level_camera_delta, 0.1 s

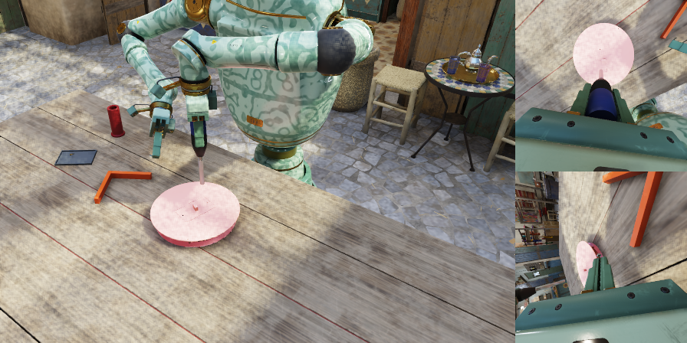R -287 745 1087, -1 55 -83, -30 79 53, 2. L -132 572 908, -1 100 -1, -16 1 99, 37. Base. Camera 836, 1 60 80, 100 -1 0

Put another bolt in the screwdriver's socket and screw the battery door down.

R520501495491483528498 L500499500500500500463
